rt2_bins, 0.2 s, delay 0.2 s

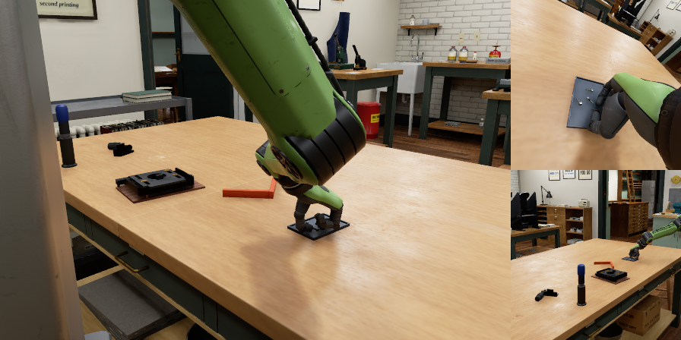R 403 -553 0, 14 0 -99, -3 -100 0, 6, tips 18 32 106, 18 62 108, 6 43 74, -10 40 66. Base. Camera -325 -136 389, 89 -34 -29, -36 -93 -1

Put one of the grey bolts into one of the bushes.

0 128 128 126 128 128 128 240 128 128 128 127 128 128 128 128 128 128 128 128 128 128 128
